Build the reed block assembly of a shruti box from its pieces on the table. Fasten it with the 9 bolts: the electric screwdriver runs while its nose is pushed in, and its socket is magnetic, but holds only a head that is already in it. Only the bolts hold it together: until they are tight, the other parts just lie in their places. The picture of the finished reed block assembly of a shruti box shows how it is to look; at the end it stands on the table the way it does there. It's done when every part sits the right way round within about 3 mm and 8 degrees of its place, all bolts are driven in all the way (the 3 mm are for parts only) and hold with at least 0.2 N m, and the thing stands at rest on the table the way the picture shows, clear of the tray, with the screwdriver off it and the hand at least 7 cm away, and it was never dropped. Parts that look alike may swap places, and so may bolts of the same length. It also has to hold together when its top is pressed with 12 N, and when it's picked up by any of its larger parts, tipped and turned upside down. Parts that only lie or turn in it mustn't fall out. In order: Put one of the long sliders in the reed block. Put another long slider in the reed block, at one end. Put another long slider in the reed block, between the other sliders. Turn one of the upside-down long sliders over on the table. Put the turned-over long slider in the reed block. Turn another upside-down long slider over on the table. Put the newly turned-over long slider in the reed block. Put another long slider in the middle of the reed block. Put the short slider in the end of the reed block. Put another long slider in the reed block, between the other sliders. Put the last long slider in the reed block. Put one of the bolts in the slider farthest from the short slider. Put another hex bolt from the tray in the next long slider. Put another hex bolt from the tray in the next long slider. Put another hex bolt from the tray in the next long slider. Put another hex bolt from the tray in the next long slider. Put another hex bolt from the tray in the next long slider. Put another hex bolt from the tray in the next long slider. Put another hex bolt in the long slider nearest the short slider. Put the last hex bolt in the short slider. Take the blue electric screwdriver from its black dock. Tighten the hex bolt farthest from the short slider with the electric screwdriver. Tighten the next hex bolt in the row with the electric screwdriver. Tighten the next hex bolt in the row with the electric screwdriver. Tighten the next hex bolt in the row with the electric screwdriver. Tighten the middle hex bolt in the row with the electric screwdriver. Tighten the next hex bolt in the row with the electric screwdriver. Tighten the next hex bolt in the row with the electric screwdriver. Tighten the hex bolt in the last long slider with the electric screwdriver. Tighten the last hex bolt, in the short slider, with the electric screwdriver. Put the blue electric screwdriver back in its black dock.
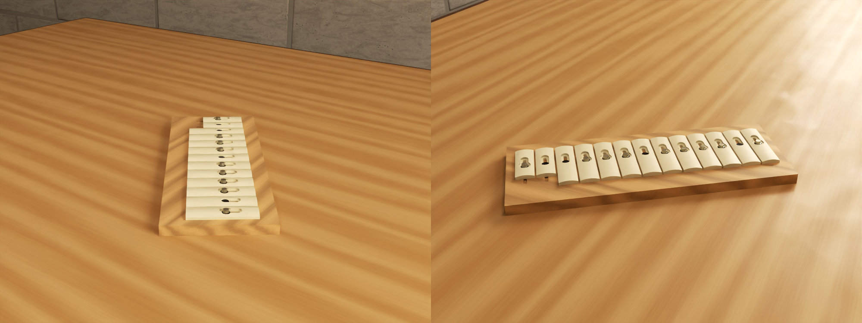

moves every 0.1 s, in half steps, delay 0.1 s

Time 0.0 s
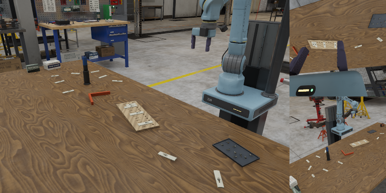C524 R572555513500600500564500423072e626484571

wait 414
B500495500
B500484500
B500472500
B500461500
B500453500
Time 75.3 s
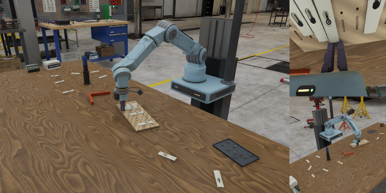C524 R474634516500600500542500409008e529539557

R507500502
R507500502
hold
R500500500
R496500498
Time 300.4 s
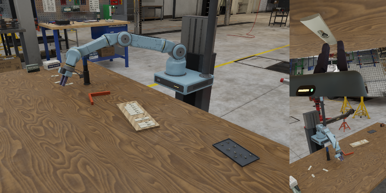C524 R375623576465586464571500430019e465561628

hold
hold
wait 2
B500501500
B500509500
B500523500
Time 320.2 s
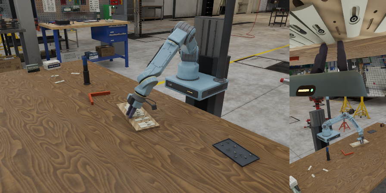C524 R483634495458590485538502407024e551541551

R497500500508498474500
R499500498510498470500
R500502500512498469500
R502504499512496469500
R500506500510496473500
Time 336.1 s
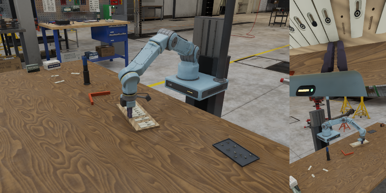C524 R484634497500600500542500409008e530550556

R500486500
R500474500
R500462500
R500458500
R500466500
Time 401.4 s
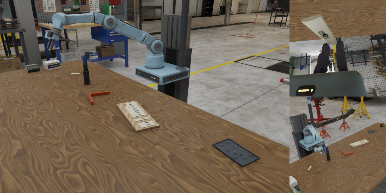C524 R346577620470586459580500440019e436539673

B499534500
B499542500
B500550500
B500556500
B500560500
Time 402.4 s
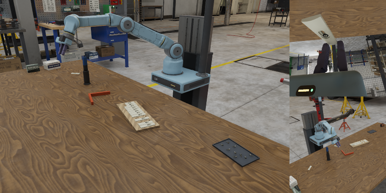C524 R381577579470586459580500440019e471539632

B500555500
B500548500
B499541500
B499532500
B500523500
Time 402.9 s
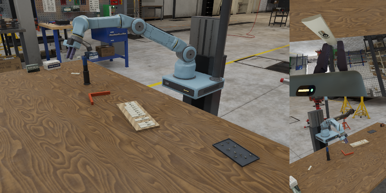C524 R399577557470586459580500440019e489539610

B501512500
hold
hold
hold
hold
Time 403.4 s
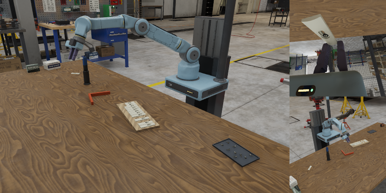C524 R403577552470586459580500440019e493539605

hold
hold
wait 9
R505502496
R514506489500502500500
R529510479500506500500
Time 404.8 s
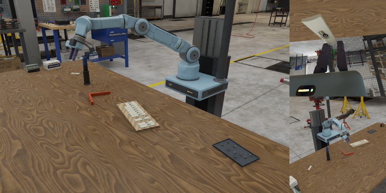C524 R403577552470586459580500440019e493539605

R545518467500508500500
R561524458502510499500
R570528451502512499500
R576530444501514502500
R574532445501514502500
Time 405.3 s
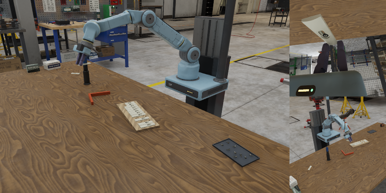C524 R417583542467586462575499434019e504526601

R576534444502514499500
R574534445502514499500
R573534444502514499500
R576536444502514499500
R574538445500512500500
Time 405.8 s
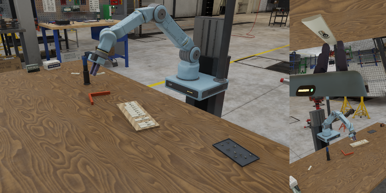C524 R437592527462587468565500424019e518519589

R574538445500512500500
R571538445502514499500
R574540445502514499500
R574542448501512502500
R572544447501512502500
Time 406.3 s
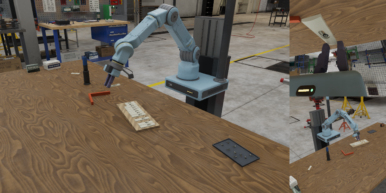C524 R458603513459587473555500417019e533520574

R571548448502512499500
R568550450502512499500
R566554451500512500500
R562558452500512500500
R552560459500510500500
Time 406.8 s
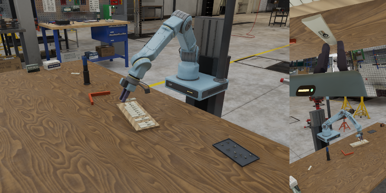C524 R477616499456587479545501411019e549529559

R539556472500508500500
R529550481
R513536491500502500500
R506526495
hold
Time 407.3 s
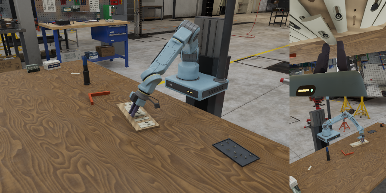C524 R487630492455587482539501408019e556540550

hold
hold
hold
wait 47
R501504502
R501508502
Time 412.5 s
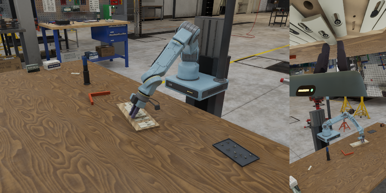C524 R487631491455587482539501408019e556541549

R500510500
R500508500
hold
hold
hold
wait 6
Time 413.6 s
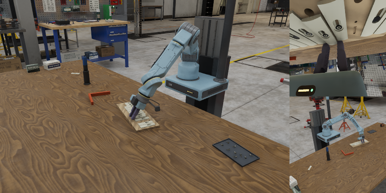C524 R487633492455587482539501408019e556541549

hold
hold
hold
hold
hold
hold
R500500500500502500500
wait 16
R500502500
R500504500
hold
R500502500500500500515
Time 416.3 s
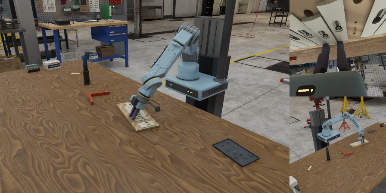C524 R487634492455587482539501408019e557542549

R500500500500500500505
hold
hold
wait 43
R497500500
R491500494
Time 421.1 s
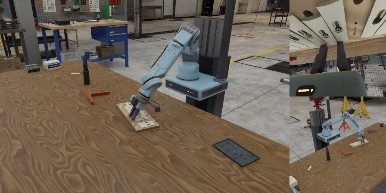C524 R487634491455587482539501408024e556542549

R490500493500500497500
R492500496502500493500
R496500498506500488500
R497500500509498481500
R500500500511498474500
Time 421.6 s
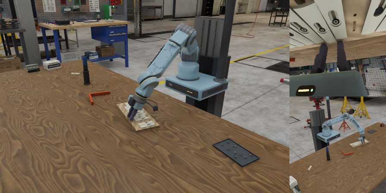C524 R485634490461591485539501408024e552543549

R500498500512498469500
R500502497512498469500
R499504498512498469500
R500504500511496472500
R500504500508498477500
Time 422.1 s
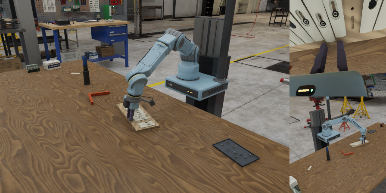C524 R485634490488599495541501409024e538549552

R500502500507498482500
R500502500506500488500
R499502498502500493500
hold
hold
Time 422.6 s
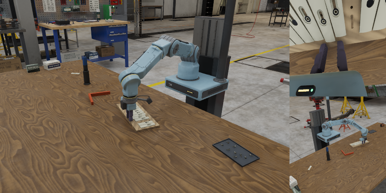C524 R485635490500600500542500409024e532557552

hold
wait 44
R500500503500500500485
R497500510
R497498512
R503498510
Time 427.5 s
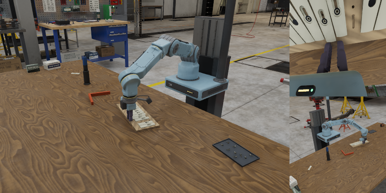C524 R485634491500600500542500409007e531556552

R508500504
R510502503
R508500504
R508500504
R506500501
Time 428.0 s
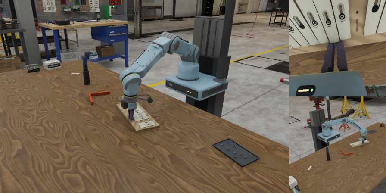C524 R486634493500600500542500409008e532553553

hold
hold
R497500500
R494500499
hold
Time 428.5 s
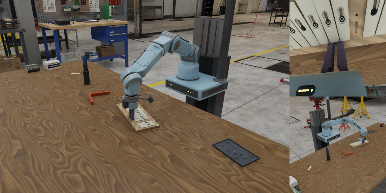C524 R487634493500600500542500409008e533553553

hold
hold
hold
Re494498505
hold
hold
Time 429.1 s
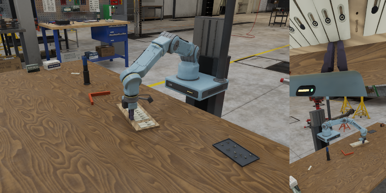C524 R486634493500600500542500409008e532553553

hold
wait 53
R500492500
R500480500
R500466500
R500458500
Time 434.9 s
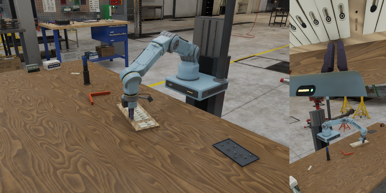C524 R486632493500600500542500409008e532552554

R500460500
R502472499
R500484497
hold
hold
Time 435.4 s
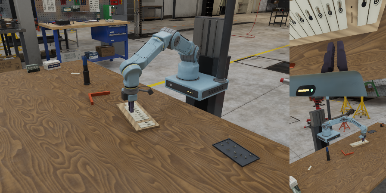C524 R487624492500600500542500409008e533548555

hold
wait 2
B500498500
B500492500
B500482500
B500471500
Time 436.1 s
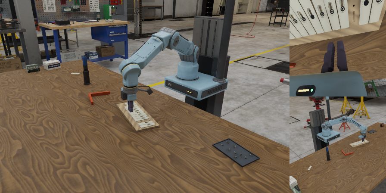C524 R485624494500600500542500409008e532548556

B500462500
B500454500
B500447500
B500441500
B501438500
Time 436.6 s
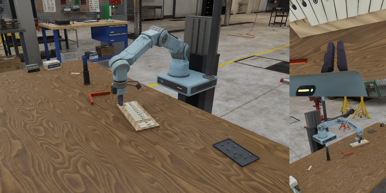C524 R470624513500600500542500409008e518548572

B501437500
B500435500
B500435500
R498500501 B500438500
B500442500
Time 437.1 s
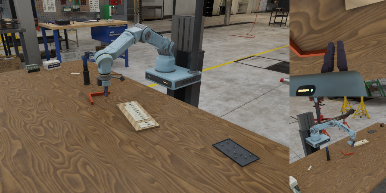C524 R447624539500600500542500409008e495548599

B501447500
B501455500
B500462500
B500471500
B500481500
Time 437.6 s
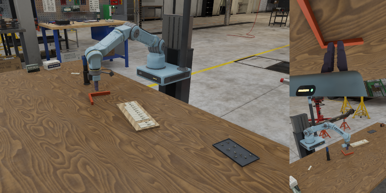C524 R430624559500600500542500409008e478548620

B500491500
hold
hold
hold
hold
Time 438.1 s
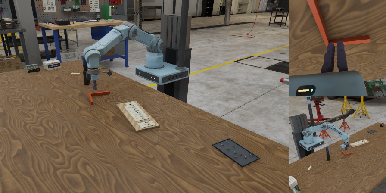C524 R429624561500600500542500409008e475548624

hold
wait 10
R500498500
R500486500
R498468501500500500520
R499444506500498500500
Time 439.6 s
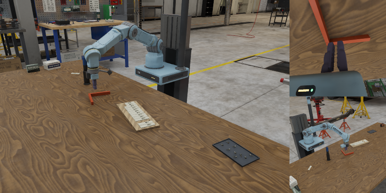C524 R428622562500600500542500409008e475547624

R497426510500494500500
R493410518500490500500
R488404524500486500500
R485406533500480500500
R481408541500474500500
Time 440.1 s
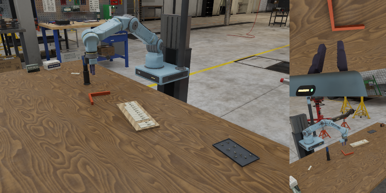C524 R426599566500600499550500414028e475537630

R478416551500470500500
R475422558500466500500
R473430562500464500500
R472440560500462500500
R472454560500462500500
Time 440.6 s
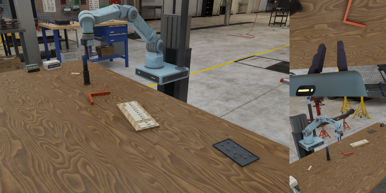C524 R420577581500600499574500433028e474523642

R472460563500464500500
R472466563500462500500
R472472560500462500500
R472476563500464500500
R471480566498464501500
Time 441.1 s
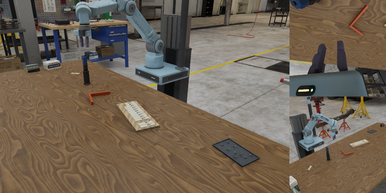C524 R412568598500600499593500464028e471514654

R469484565498462501500
R470488564500462500500
R472492563500464500500
R470494564500464500500
R470498564500462500500
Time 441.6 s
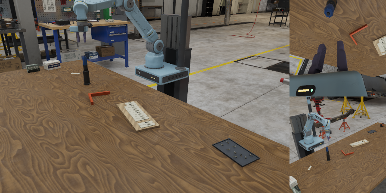C524 R404564616500600497600500498028e468508666

R470502564500462500500
R472506563500464500500
R471510561500464500500
R471514561500462500500
R470518564498462501500
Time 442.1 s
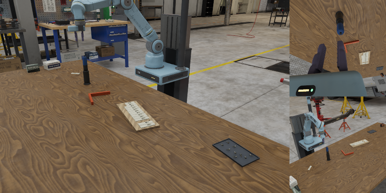C524 R396566633501600498594500533028e464506676

R472522563499464498500
R470526564499464498500
R469532563500464500500
R469536563500462500500
R469542560500462500500
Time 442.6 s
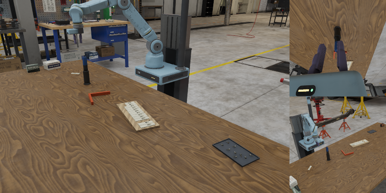C524 R387573650502600498577500564028e459507685

R471550561500464500500
R471562561499464498500
R468570561499464498500
R470580557500466500500
R475588551500468500500
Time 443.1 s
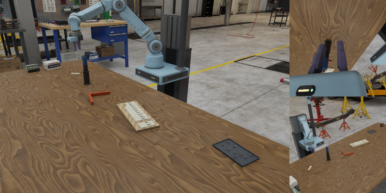C524 R379589667504600498550500587028e450512694

R480592544498474501500
R482596540498478501500
R487596529500484500500
R488598521500488500500
R492584513500492500500e470540500
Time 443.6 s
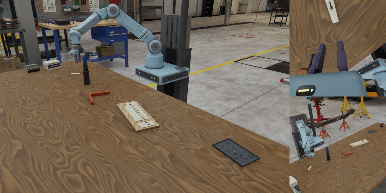C524 R374615677504600499530500595028e440523701

R496572508500496500500
R498552501
R501536502
R501514502
R500504500
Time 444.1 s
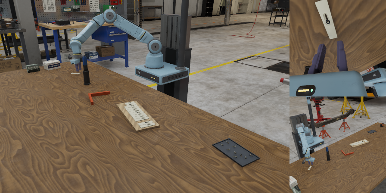C524 R373631679504600499528500596028e433531700

hold
R500500500500498500500
hold
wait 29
R500506500
R502512499
